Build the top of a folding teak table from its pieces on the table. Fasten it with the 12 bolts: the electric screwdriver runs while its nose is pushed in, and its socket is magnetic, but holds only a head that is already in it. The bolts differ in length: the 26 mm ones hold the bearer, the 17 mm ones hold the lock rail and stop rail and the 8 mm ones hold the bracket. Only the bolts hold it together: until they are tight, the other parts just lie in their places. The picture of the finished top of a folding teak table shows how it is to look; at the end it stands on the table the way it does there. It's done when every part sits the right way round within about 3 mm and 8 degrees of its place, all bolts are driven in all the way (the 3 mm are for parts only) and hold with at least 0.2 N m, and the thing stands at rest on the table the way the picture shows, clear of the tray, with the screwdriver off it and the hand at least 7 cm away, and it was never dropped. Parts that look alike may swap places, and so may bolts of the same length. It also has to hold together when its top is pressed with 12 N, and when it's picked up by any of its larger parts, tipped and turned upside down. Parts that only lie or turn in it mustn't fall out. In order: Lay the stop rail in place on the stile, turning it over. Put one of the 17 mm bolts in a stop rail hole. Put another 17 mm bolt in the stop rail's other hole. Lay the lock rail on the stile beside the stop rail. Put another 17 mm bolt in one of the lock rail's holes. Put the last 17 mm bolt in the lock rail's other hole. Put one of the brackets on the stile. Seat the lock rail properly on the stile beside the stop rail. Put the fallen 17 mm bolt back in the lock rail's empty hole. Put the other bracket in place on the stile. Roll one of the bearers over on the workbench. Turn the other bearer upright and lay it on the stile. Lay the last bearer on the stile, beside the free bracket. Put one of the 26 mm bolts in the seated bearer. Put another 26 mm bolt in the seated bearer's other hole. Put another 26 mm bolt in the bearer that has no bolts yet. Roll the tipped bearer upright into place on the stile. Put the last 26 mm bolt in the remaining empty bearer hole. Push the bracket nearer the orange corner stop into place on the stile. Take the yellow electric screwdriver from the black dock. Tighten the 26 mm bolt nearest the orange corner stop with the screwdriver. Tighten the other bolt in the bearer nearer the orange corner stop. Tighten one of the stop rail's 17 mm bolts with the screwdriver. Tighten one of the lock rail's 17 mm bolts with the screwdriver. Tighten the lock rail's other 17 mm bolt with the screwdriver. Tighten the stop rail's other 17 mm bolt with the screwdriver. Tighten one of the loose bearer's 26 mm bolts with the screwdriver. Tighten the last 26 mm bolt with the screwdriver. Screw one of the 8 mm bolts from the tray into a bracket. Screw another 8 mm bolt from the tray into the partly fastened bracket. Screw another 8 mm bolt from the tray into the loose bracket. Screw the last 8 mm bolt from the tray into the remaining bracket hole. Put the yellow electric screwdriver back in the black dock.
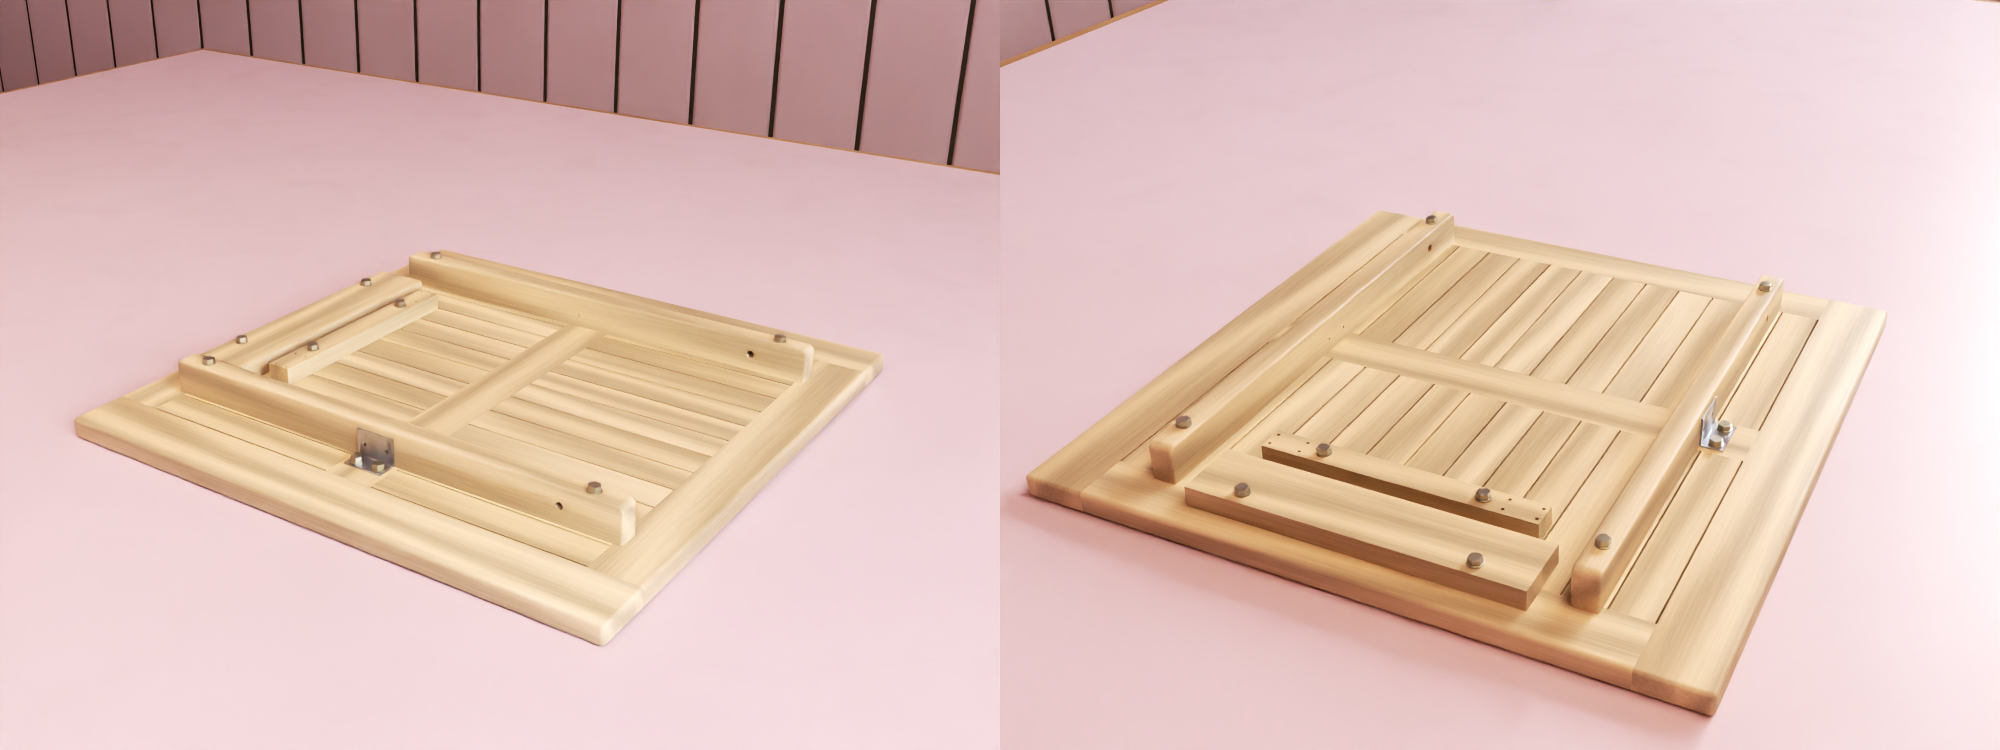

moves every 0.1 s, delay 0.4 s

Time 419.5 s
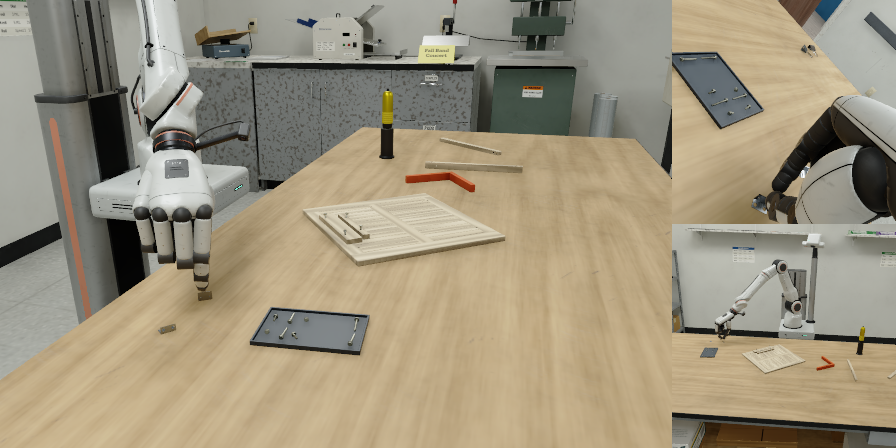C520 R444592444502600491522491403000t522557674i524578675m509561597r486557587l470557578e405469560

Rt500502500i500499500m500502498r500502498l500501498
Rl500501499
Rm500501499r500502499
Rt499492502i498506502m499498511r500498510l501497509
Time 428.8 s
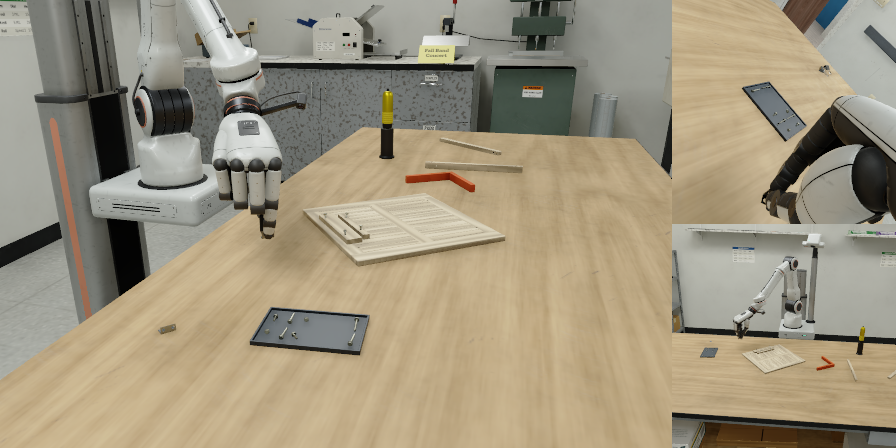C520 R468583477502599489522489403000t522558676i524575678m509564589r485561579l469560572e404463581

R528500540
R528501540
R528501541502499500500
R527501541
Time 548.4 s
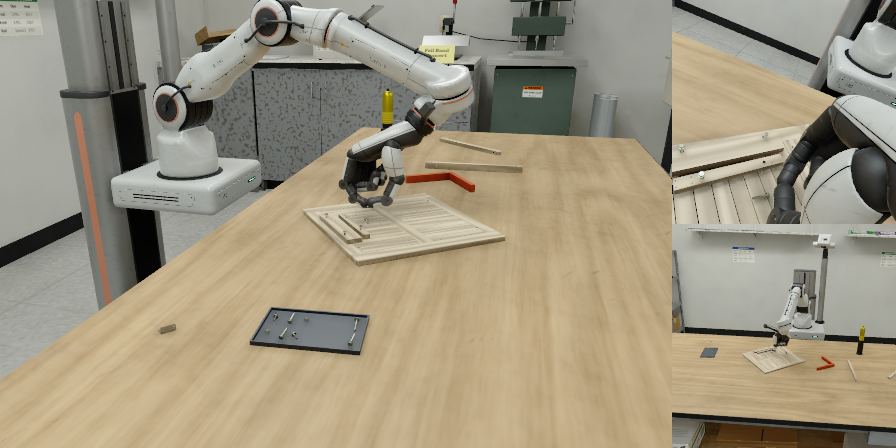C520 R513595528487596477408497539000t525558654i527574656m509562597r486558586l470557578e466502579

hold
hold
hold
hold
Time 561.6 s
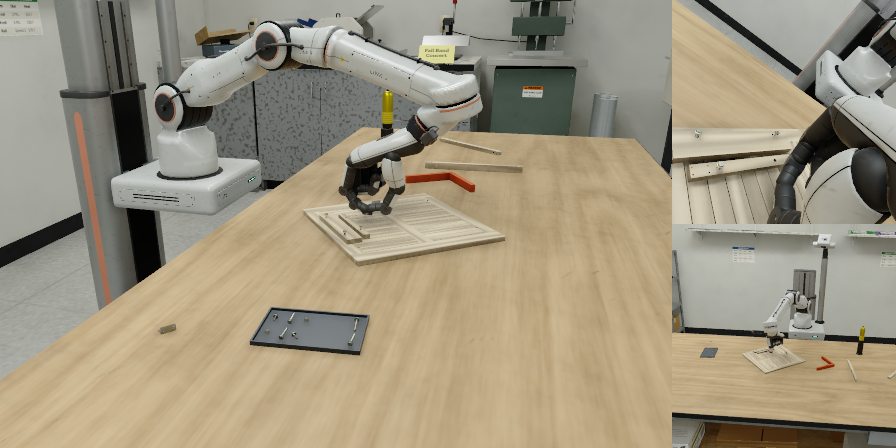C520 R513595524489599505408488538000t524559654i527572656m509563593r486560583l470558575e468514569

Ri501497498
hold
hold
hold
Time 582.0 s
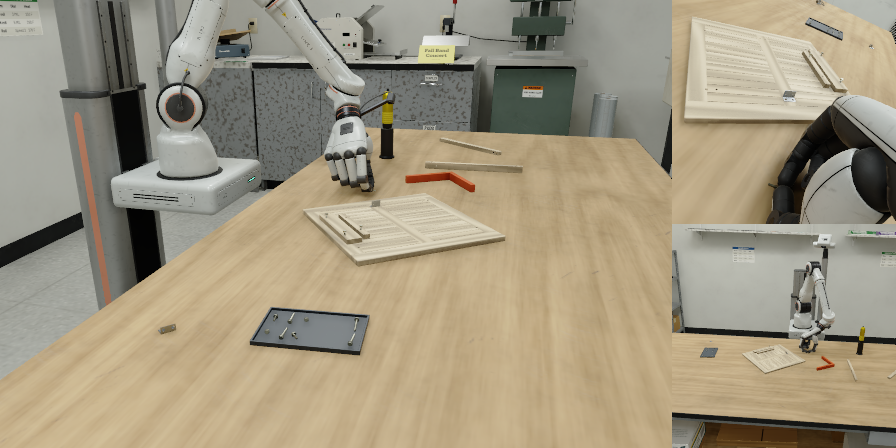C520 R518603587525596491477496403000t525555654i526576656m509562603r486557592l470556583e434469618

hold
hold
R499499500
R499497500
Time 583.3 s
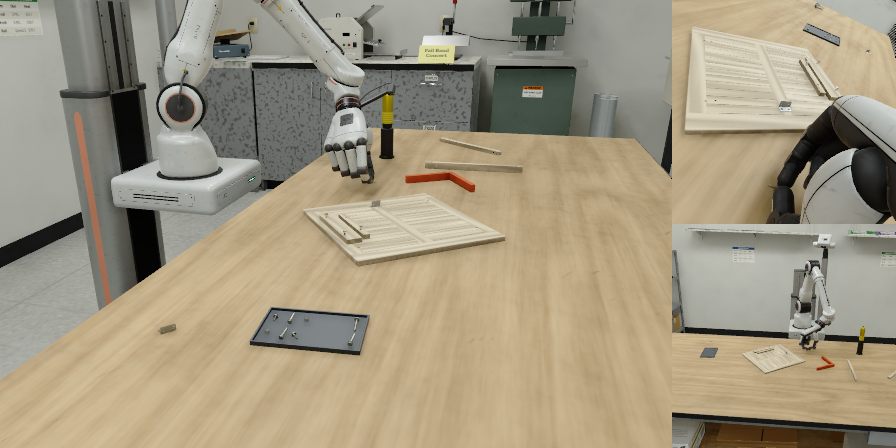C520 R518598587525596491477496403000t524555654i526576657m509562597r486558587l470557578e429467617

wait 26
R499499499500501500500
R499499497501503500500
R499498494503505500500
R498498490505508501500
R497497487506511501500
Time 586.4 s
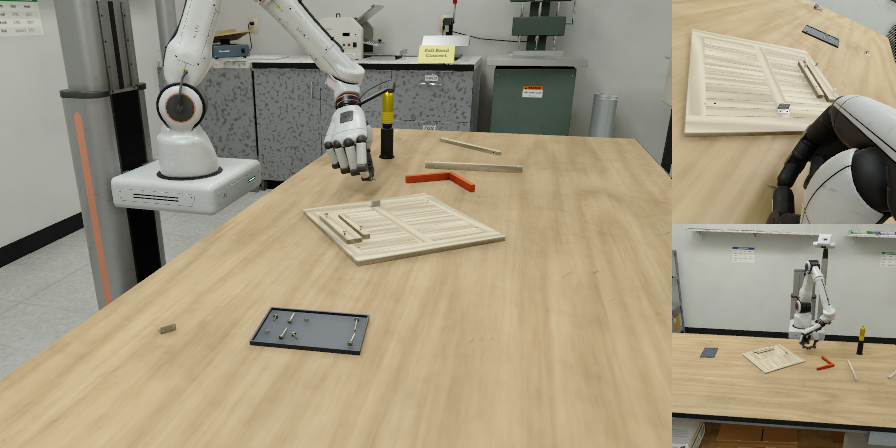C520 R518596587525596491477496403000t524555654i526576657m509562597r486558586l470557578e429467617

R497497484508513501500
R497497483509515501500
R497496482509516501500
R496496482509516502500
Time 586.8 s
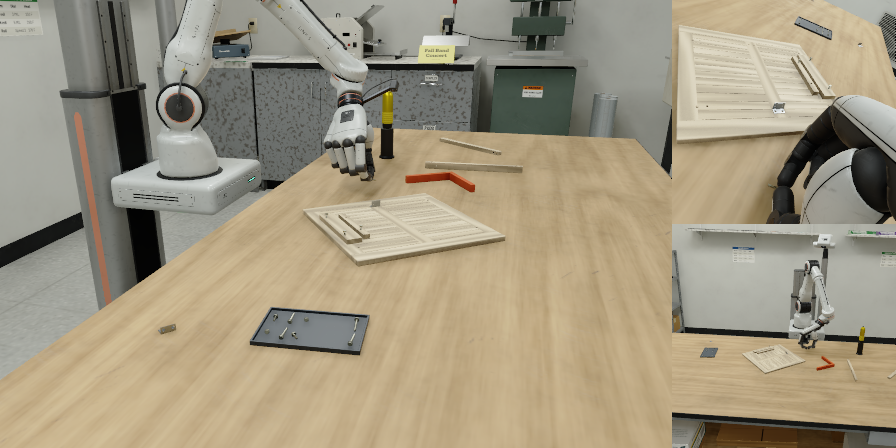C520 R517596585523597493470500405000t524555654i526576657m509562597r486558586l470557578e430467616

R495496481509516502500
R496496482509516501500
R496496482509515501500
R496496482509515501500
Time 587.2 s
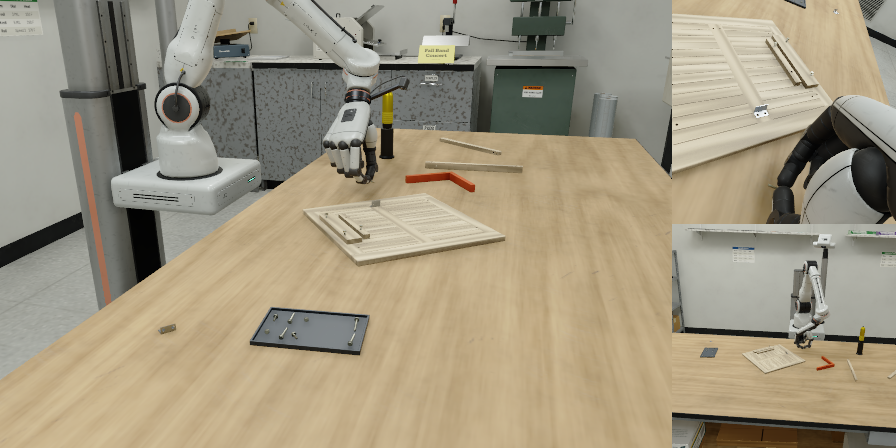C520 R516594579522598500449511415000t524555654i526576657m509562597r486558586l470557578e431468612

R496496481509516501500
R496497482509516502500
R496496483509515502500
R495496483508515501500
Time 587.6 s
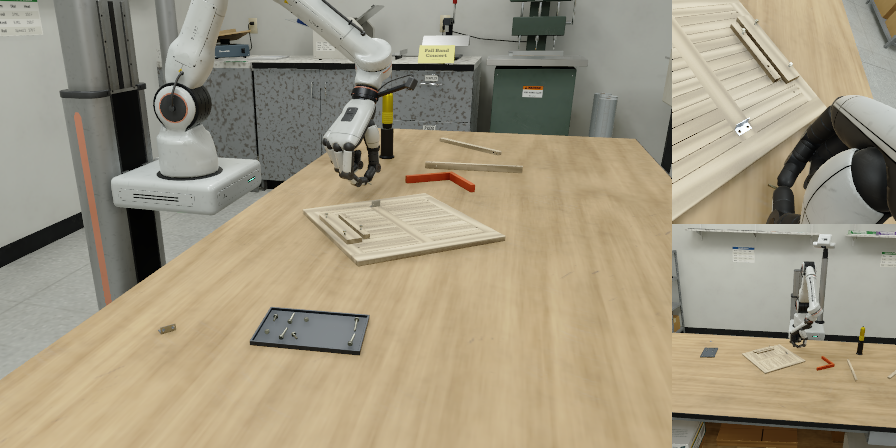C520 R514593571521597509430521432000t524555654i526576657m509562597r486558586l470557578e434469607

R495496483508516501500
R495497483509516501500
R496497482509515501500
R495497482509515501500
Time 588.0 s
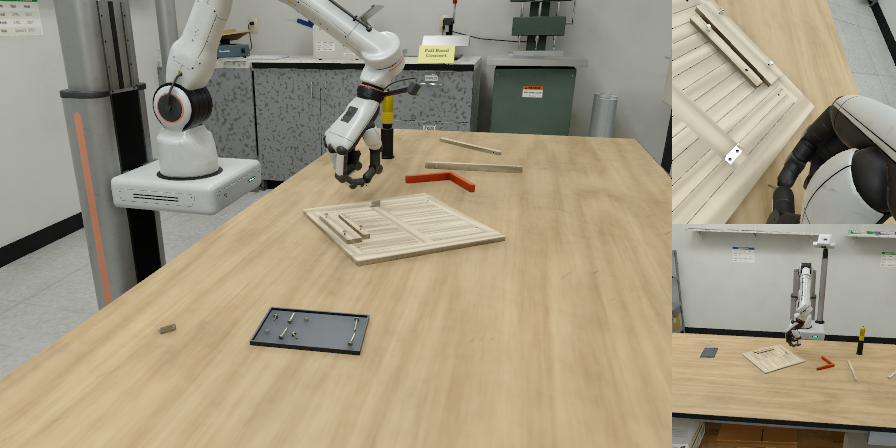C520 R513591564522596517415527454000t524555654i526576657m509562597r486558586l470557578e438471601

R495497483509516501500
R495497483509516501500
R495497483509516501500
R495497483509515501500
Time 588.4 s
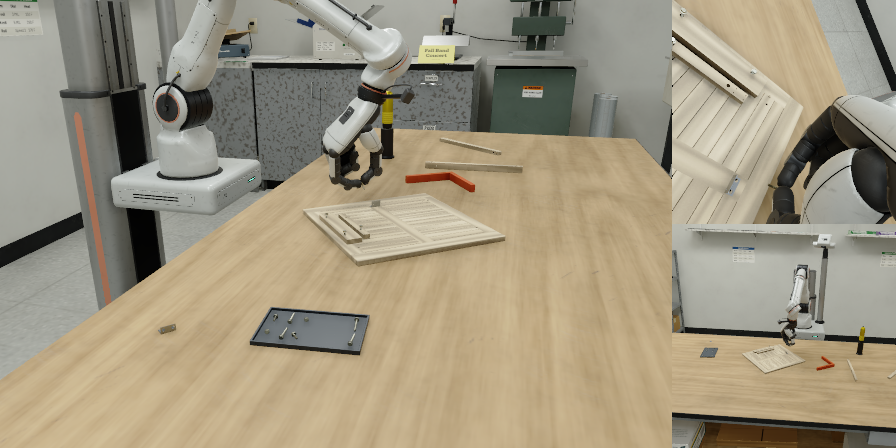C520 R511590556525594524407530480000t524555654i526576657m509562597r486558586l470557578e441474594

R495497483509515501500
R495497483509516501500
R495497483509516501500
R495498483509516501500
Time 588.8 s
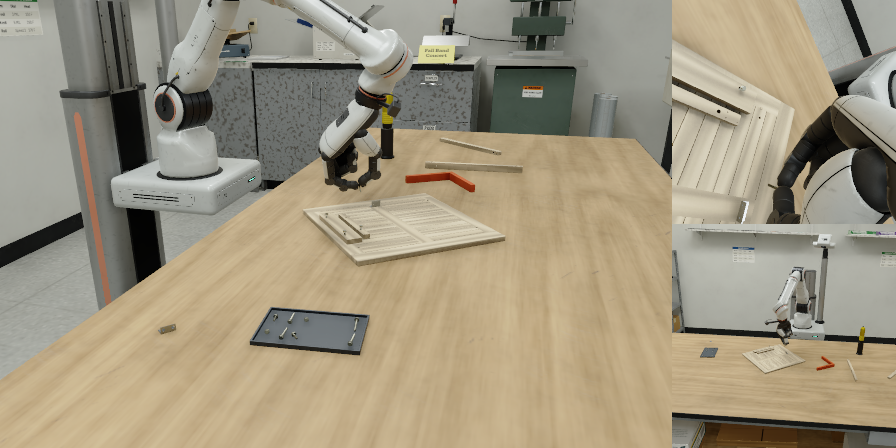C520 R510589549530590530405529508000t524555654i526576657m509562597r486558586l470557578e443478585

R494498484509516500500
R494497483509516500500
R494497484509516501500
R495497485509515501500
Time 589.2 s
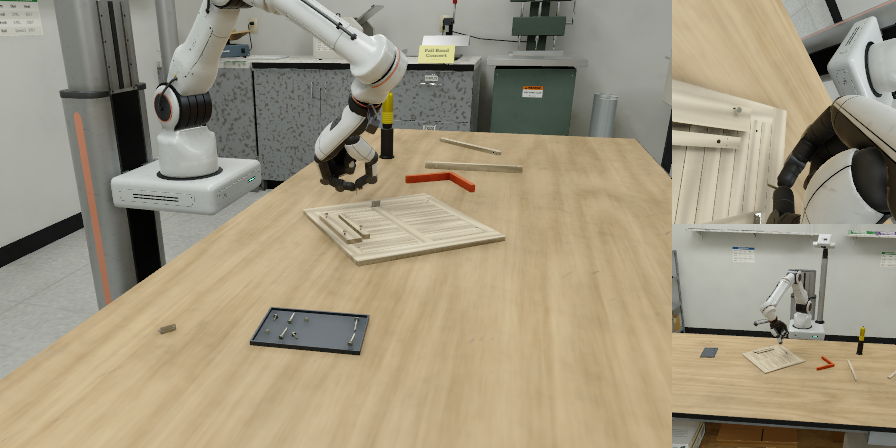C520 R508587542536587534409524535000t524555654i526576657m509562597r486558586l470557578e443483576

R495497485509515501500
R495497485508515501500
R496497487507514500500
R496498489506512500500
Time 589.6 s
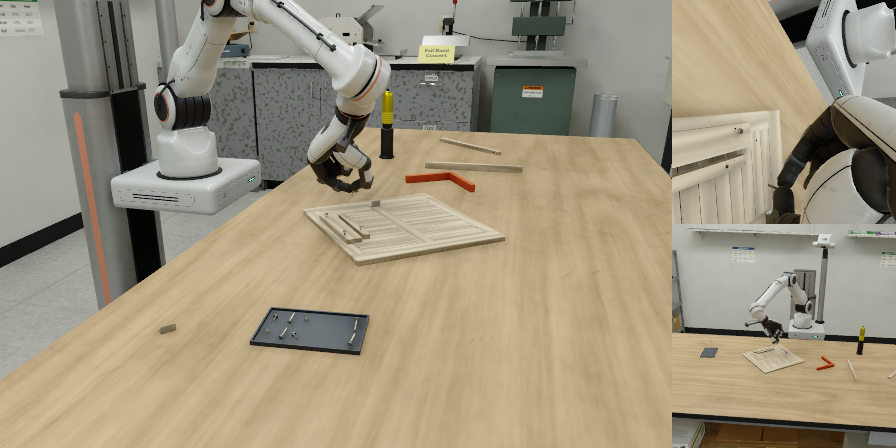C520 R506586535544582536421516559000t524555654i526576657m509562597r486558586l470557578e442487567

R497498493504508500500
R498498497503505500500
R499499499
R499499500
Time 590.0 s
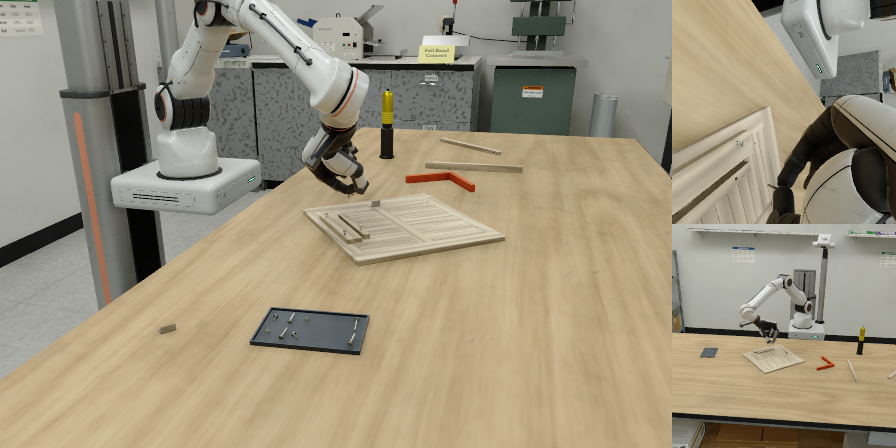C520 R505585528550579535436506577000t524555654i526576657m509562597r486558586l470557578e440492560

hold
hold
hold
hold
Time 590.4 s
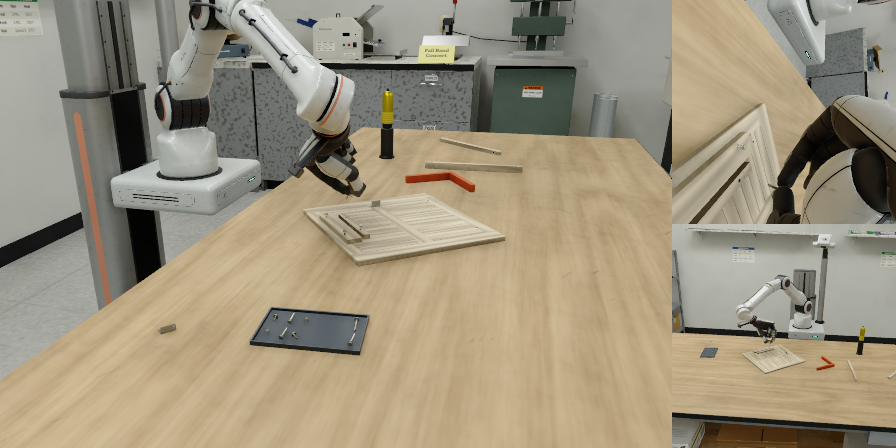C520 R504584526553577535443502582000t524555654i526576657m509562597r486558586l470557578e438493558

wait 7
R499502501
R499510500
R499516500
R498518500
R498515500
R499507500
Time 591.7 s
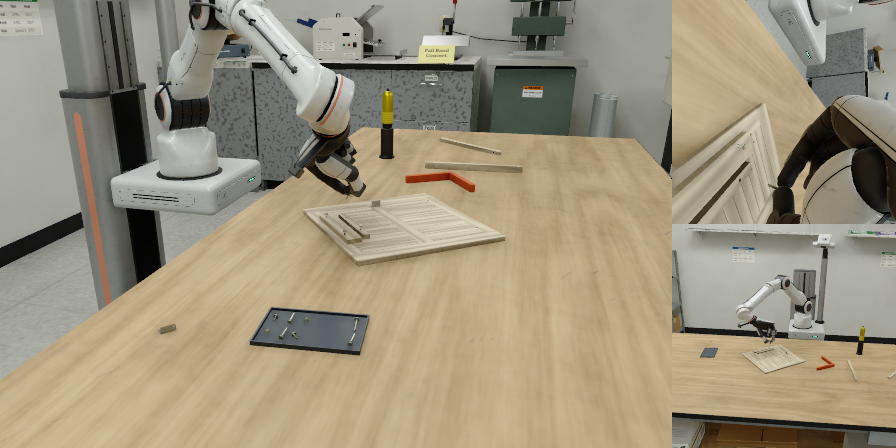C520 R504585526553577535443502582000t524555654i526576657m509562597r486558586l470557578e438493558

R499500500
hold
hold
hold
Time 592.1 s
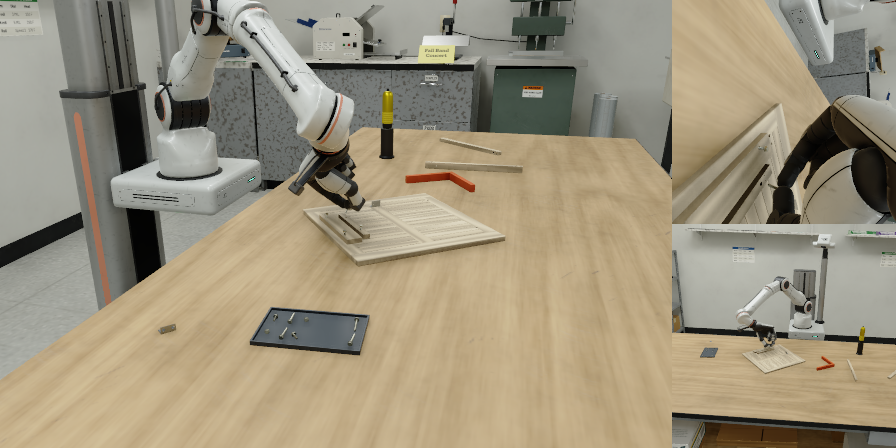C520 R504592525553577535443502582000t524555654i526576657m509562597r486558586l470557578e440496556

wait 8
R499500501
R499502501
R500503501
hold
R500500502
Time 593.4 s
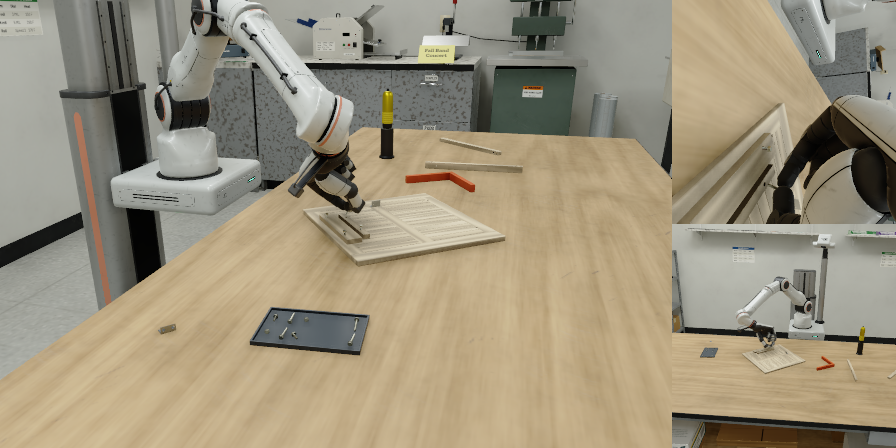C520 R504593525553577535443502582000t524555654i526576657m509562597r486558586l470557578e439496556

R500500503
hold
R499499502
R499500502
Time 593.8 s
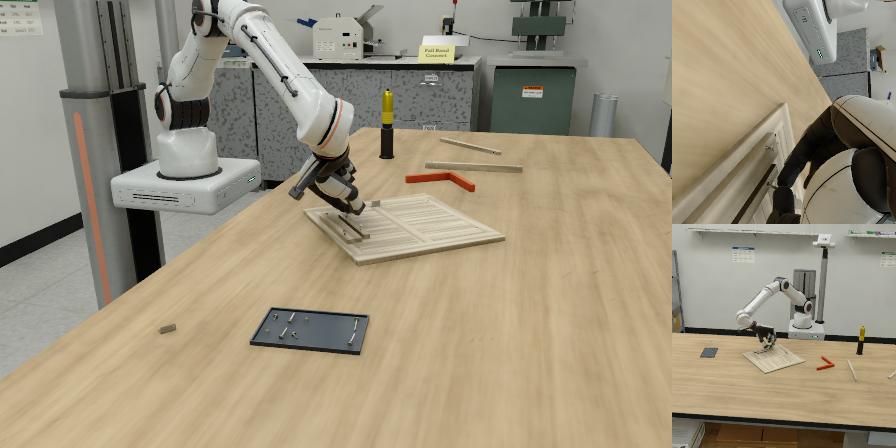C520 R504594525553577535443502582000t524555654i526576657m509562597r486558586l470557578e440496555

R500500502
hold
R499500501
R498501500500500499500
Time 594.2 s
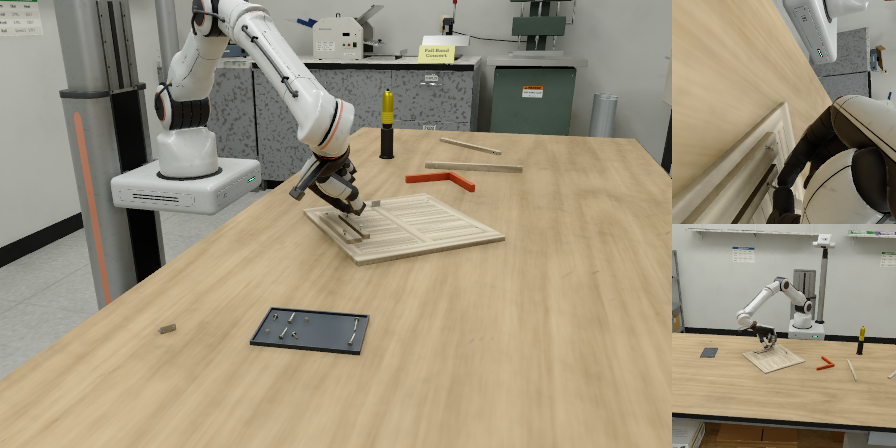C520 R504594526553577535443502582000t524555654i526576657m509562597r486558586l470557578e440496556

R498501500501500497500
R498500499503500495500
R497500499505500493500
R496500499506500491500i500498499
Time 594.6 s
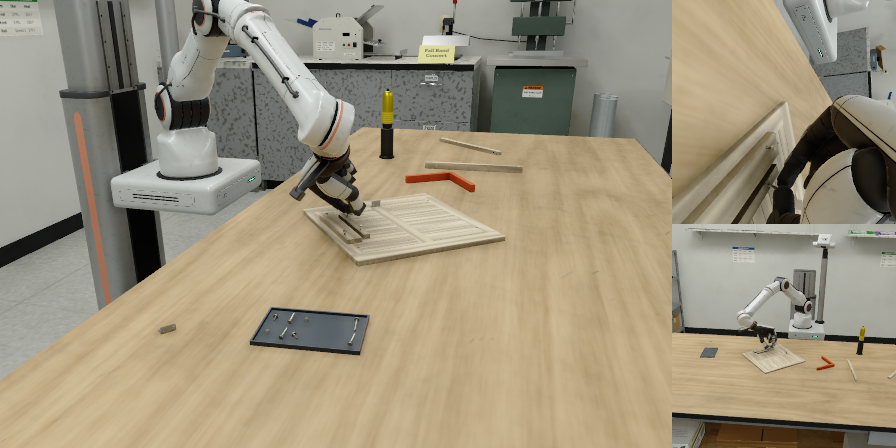C520 R504594526553577535443502582000t524555654i526576657m509562597r486558586l470557578e440496556

R496501499505500491500
R497501499504500494500
R498500500502500497500t500502499
R499500501
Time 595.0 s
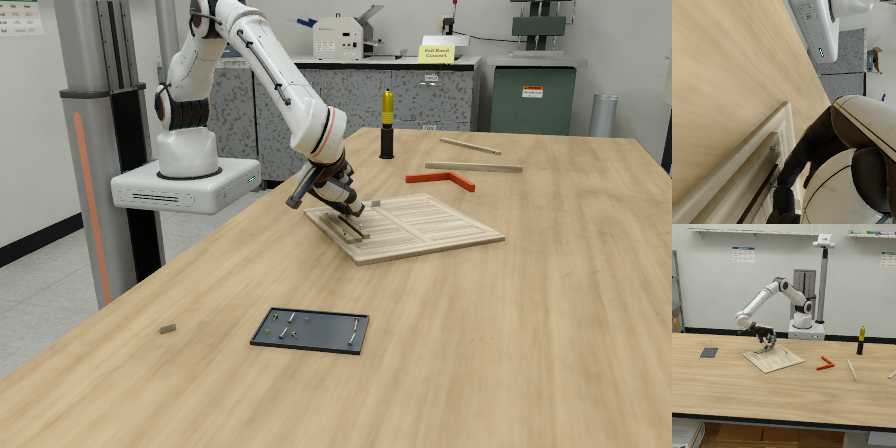C520 R504595526558572538443503582000t524555654i526576657m509563597r486558586l469557578e439497554

R500500501
hold
hold
hold
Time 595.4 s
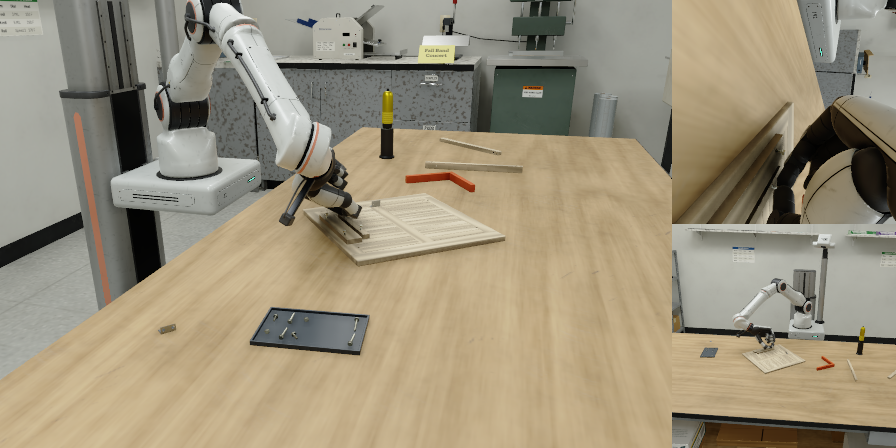C520 R503595525565563542443503582000t524555654i526575656m509563597r486558586l470557578e437499551

hold
R499499501t501504499i501498499m500500499
Rt501506498i501496498m500500497r500501498l501501497
R499499501t501503499i501498499m500500498l500501498
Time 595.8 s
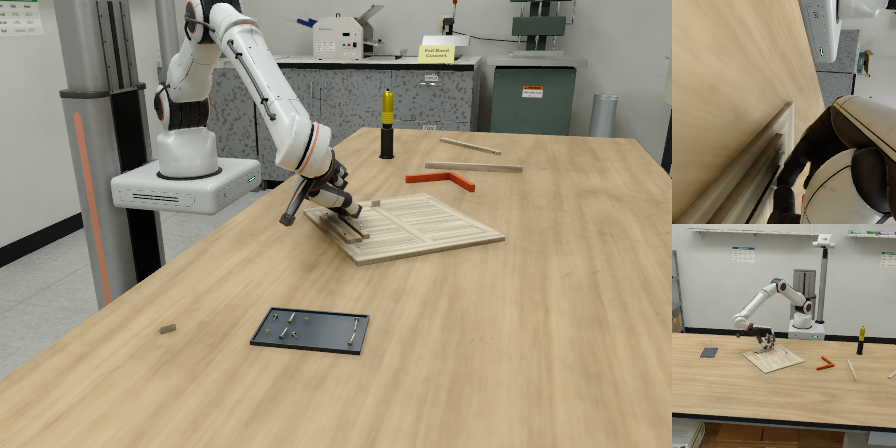C520 R504595525565563542443504582000t524555654i527575656m509563597r486558586l469557578e437499551

Rt500499500i499500500m500500501r500499500l500500501
Rt500496500i499504500m500500503r500499503l500499503
Rt500497501i499505501m500500504r500499504l500499504
Rm500499504r500500504l500499503
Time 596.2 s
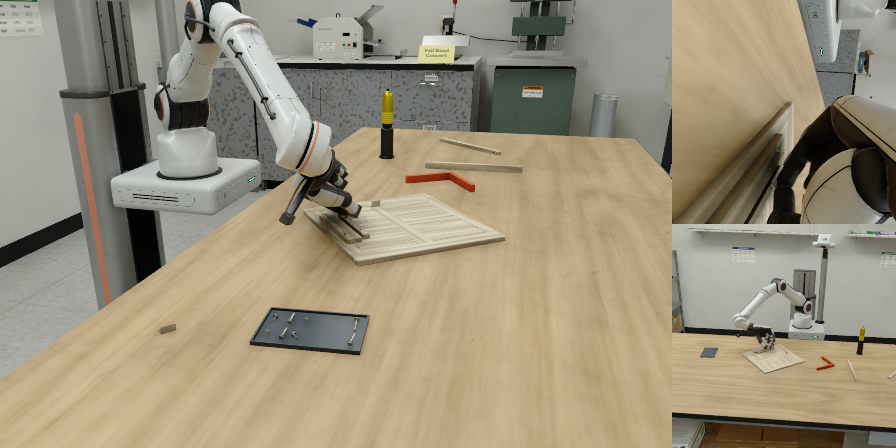C520 R503595525565564542443504582000t524557654i527574656m509563596r486558585l470557578e437499551

Rm499499505r500499505l501499504
Rt500498500i499503500m499500505r500499505
Rl501500503
Rm500500503r500500502
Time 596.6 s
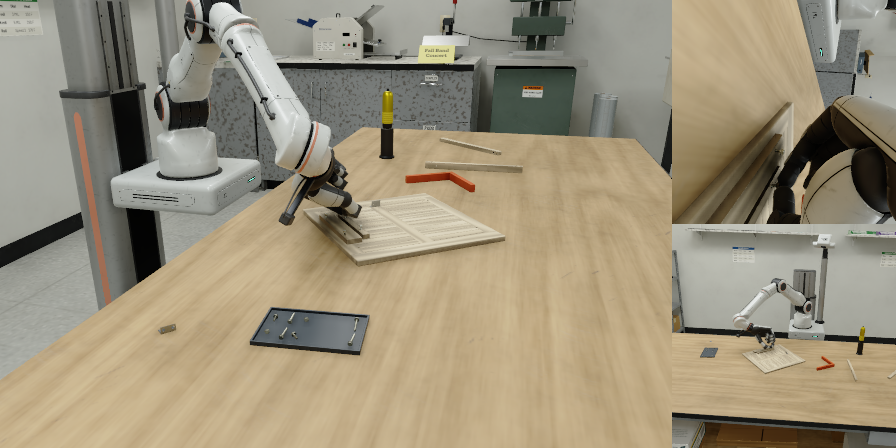C520 R503595525565564542443504582000t524555654i526576656m510563597r486558586l469557579e437499551

Ri500501500l500500501
hold
hold
hold
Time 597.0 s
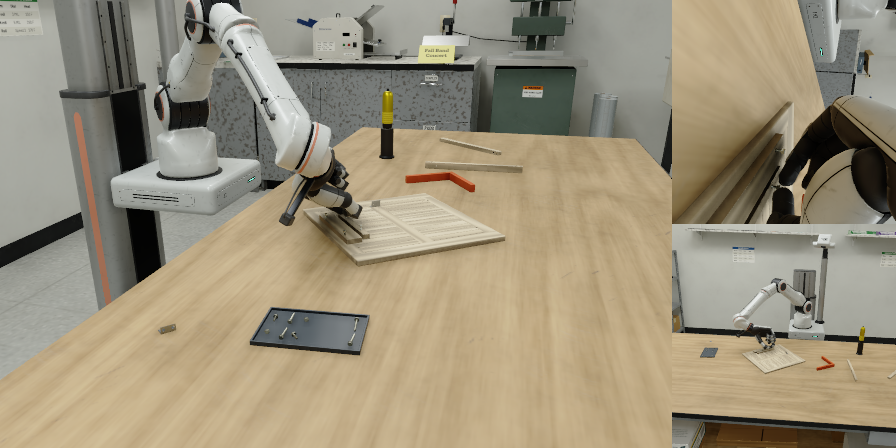C520 R503595525565563542443504582000t524553654i526580656m509562604r486557593l470555583e437499551

hold
hold
hold
R499498501
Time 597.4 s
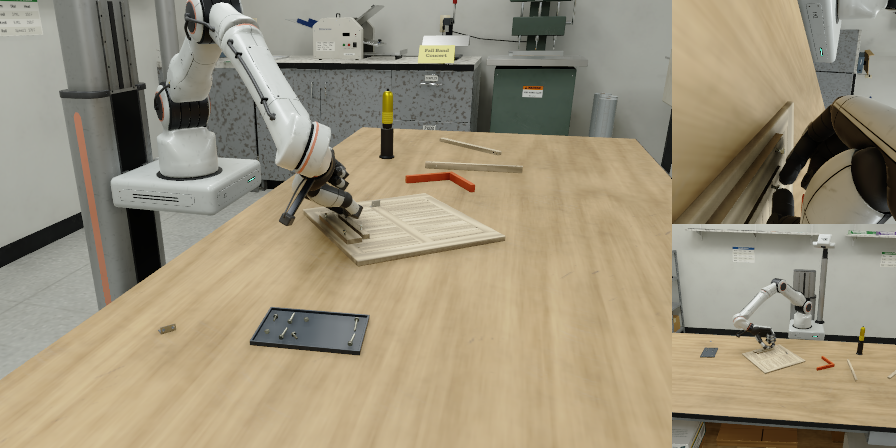C520 R503595525565563542443504582000t524552654i526581657m509562605r486557593l470555584e437499551

R498496500
R496492499
R496488498
R497486499
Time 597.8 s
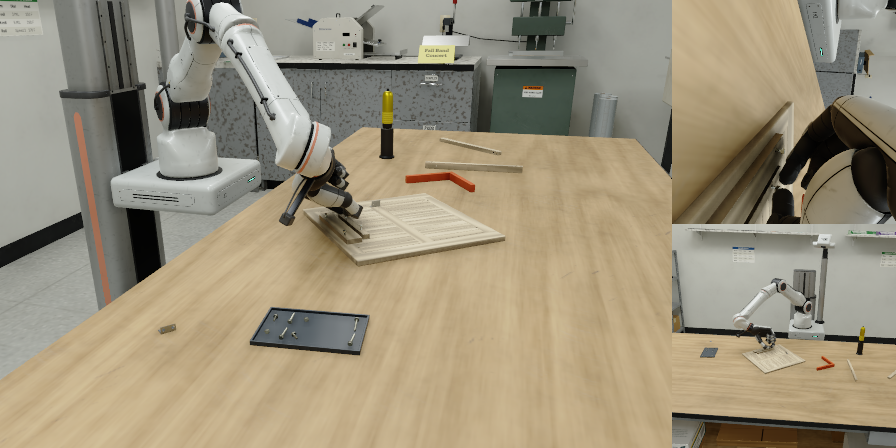C520 R503595525565563542443504582000t524552654i526581657m509562605r486557593l470555584e437499551

R498484500
R498484500
R498490500
hold
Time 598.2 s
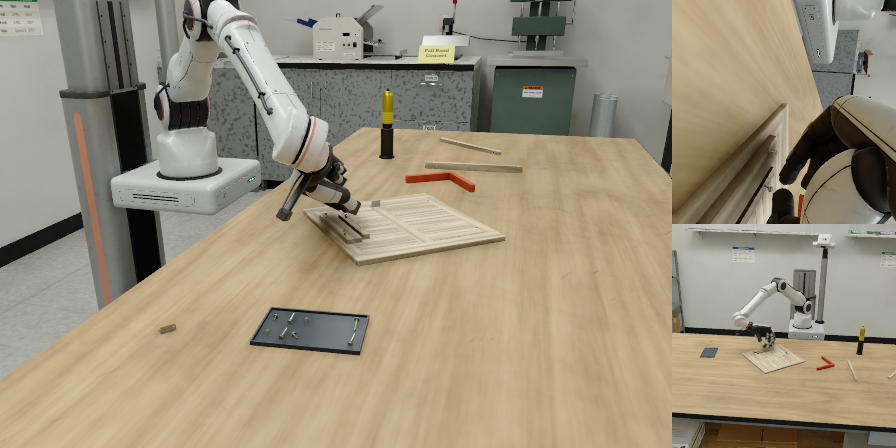C520 R502592525565563542443504582000t524552654i526581657m509562605r486557593l470555584e436498552

R500499501
hold
hold
hold
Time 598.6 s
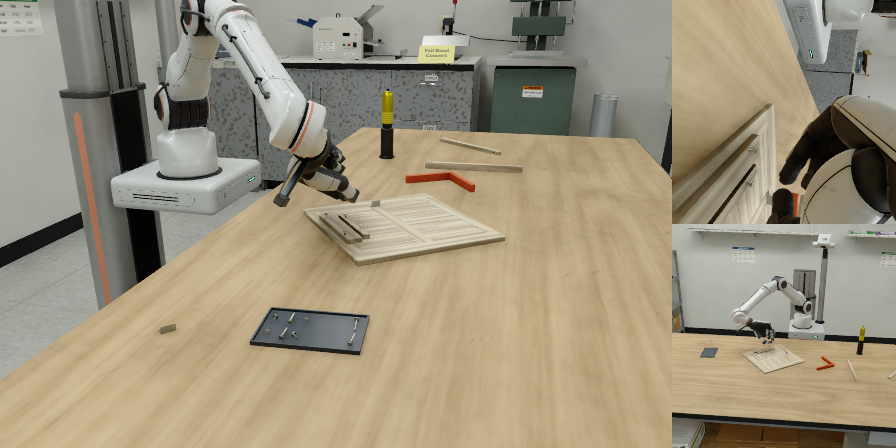C520 R502586524565564542443504582000t524552654i526581657m509562605r486557593l470555584e435496553

hold
hold
hold
hold
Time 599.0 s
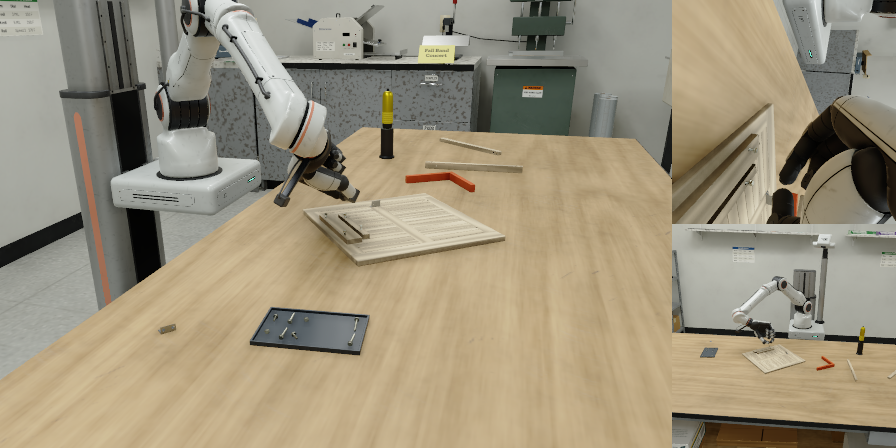C520 R502586524565563542443504582000t524552654i526581657m509562605r486557593l470555584e435496553

hold
hold
hold
hold
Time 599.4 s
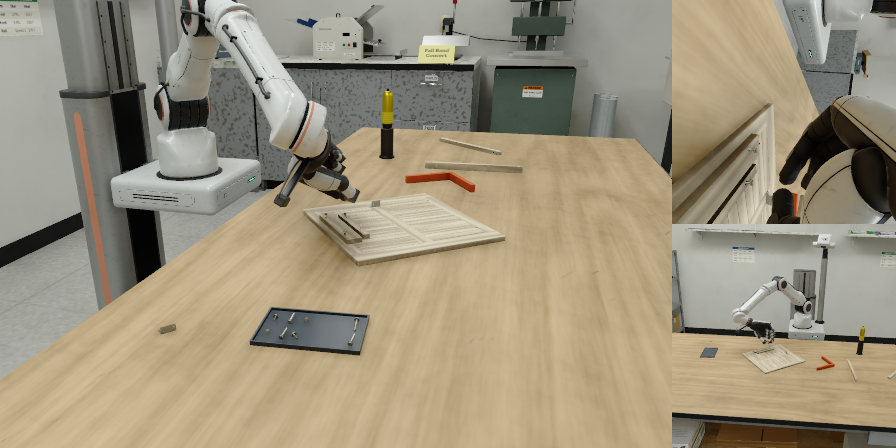C520 R502586524565563542443504582000t524552654i526581657m509562605r486557593l470555584e435496553

hold
hold
hold
hold
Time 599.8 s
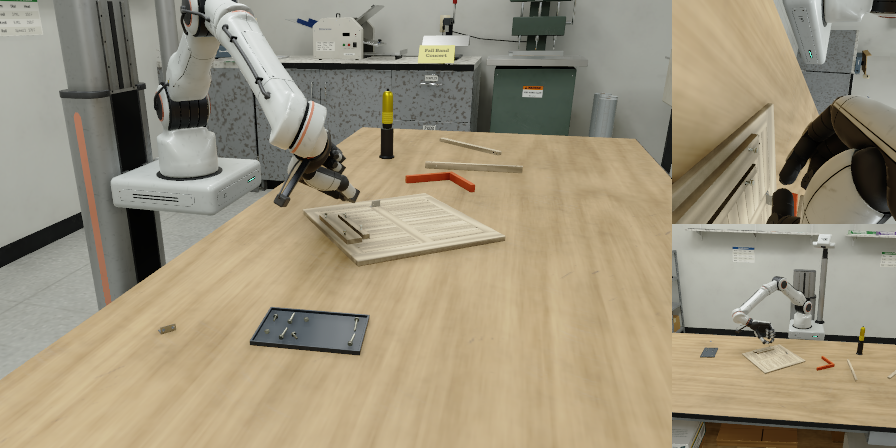C520 R502586524565563542443504582000t524552654i526581657m509562605r486557593l470555584e435496553

hold
hold
hold
hold
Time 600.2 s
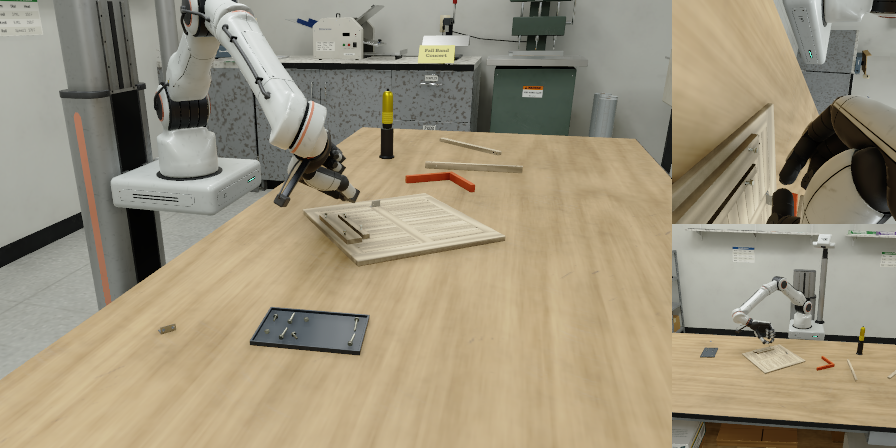C520 R502586524565563542443504582000t524552654i526581657m509562605r486557593l470555584e435496553

hold
hold
hold
hold
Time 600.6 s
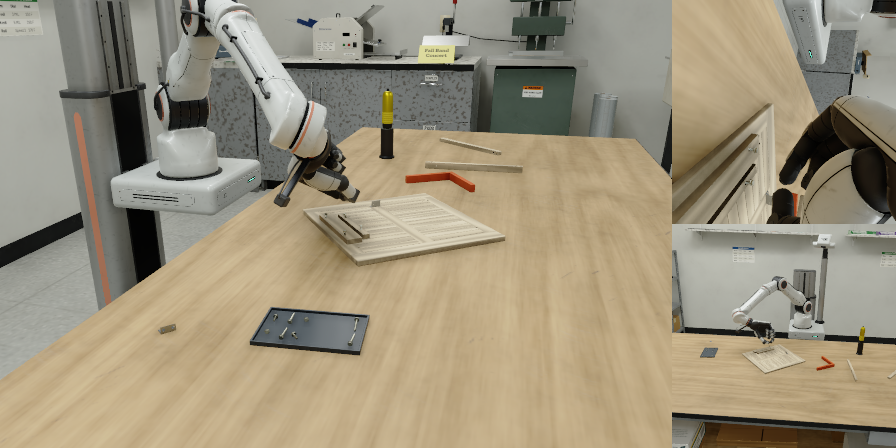C520 R502586524565563542443504582000t524552654i526581657m509562605r486557593l470555584e435496553

hold
hold
hold
hold
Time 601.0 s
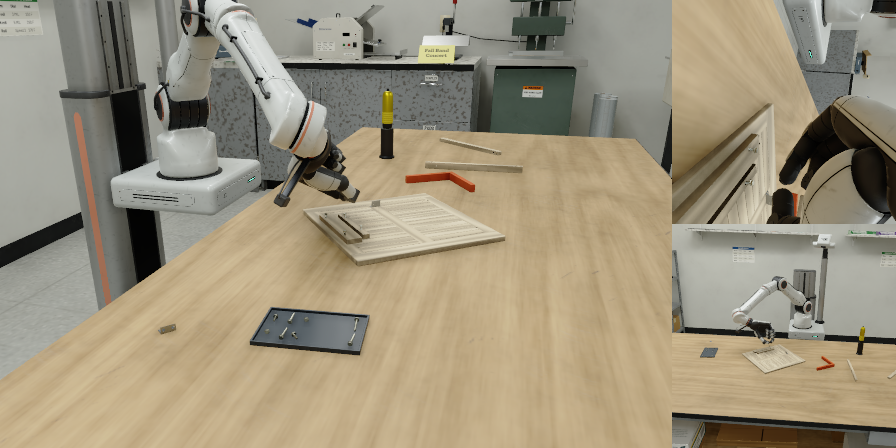C520 R502586524565563542443504582000t524552654i526581657m509562605r486557593l470555584e435496553

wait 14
R499492501
R499479501
R499474501
R500485501
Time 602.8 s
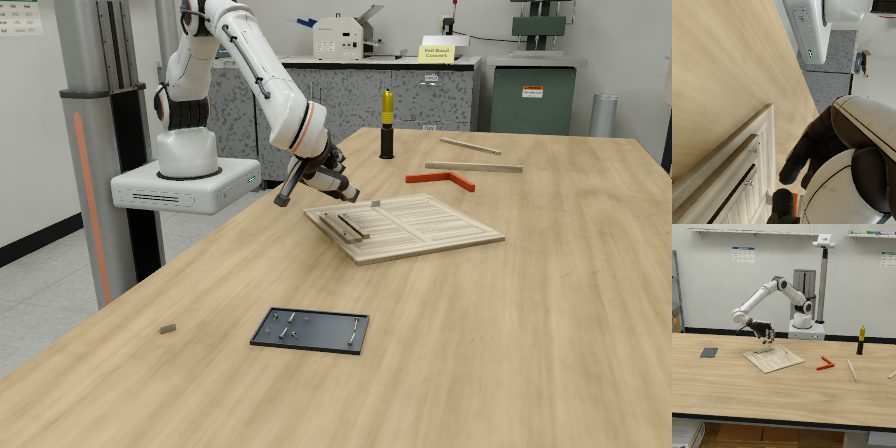C520 R502586524565563542443504582000t524552654i526581657m509562605r486557593l470555584e435496553

R500496501
hold
hold
hold
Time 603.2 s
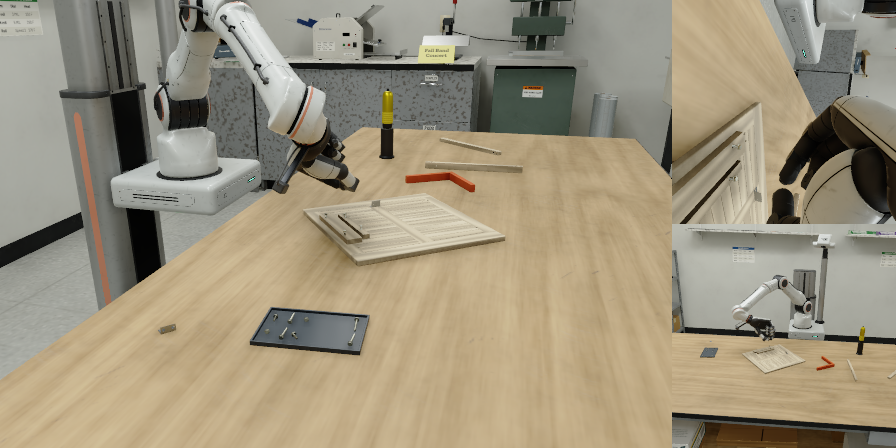C520 R502579524565563542443504582000t524552654i526581657m509562605r486557593l470555584e434493555

hold
B499498500
B495491500
B489482500
B483473500
B478464500
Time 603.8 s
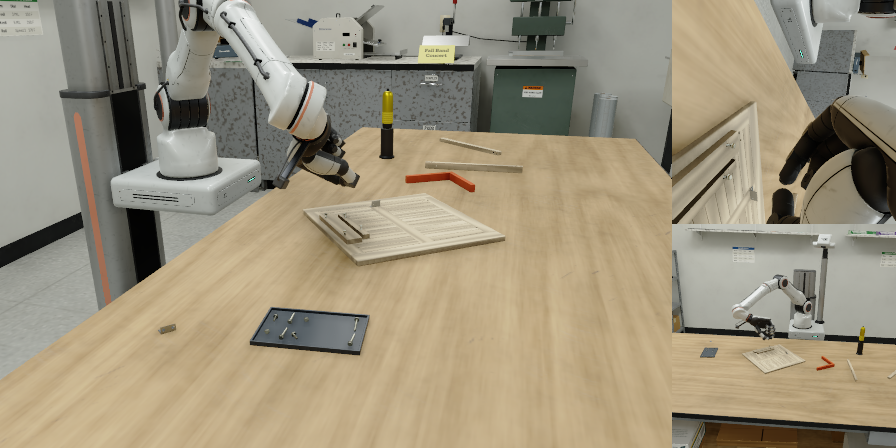C520 R502579524565563542443504582000t524552654i526581657m509562605r486557593l470555584e434493555

B475457500
B472452500
B468447500
B466445500
